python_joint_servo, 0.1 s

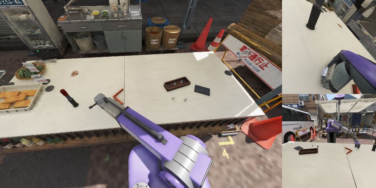R joints -44 72 160 -10 -41 19, 563 486 779, -8 -4 -100, 86 51 -9, 20, tips 15 20 122, 15 75 123, 6 36 87, -8 31 78, -18 32 71. Torso joints 683. Base. Head -5 54. Camera 29 166 1653, 59 -5 -81, -9 -100 0
arm.servo_j([-0.765, 1.264, 0.160, -0.180, -0.716, 0.329])
arm.gripper.move(0.020)
arm.move_thumb(0.015, 0.020, 0.122)
arm.move_index(0.015, 0.075, 0.123)
arm.move_middle(0.006, 0.036, 0.087)
arm.move_ring(-0.008, 0.031, 0.078)
arm.move_little(-0.018, 0.032, 0.071)
torso.move(0.683)
base.move(0.000, 0.000, 0.000)
head.move(-0.088, 0.942)

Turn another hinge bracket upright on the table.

arm.servo_j([-0.765, 1.260, 0.161, -0.180, -0.712, 0.329])
arm.move_little(-0.018, 0.033, 0.070)
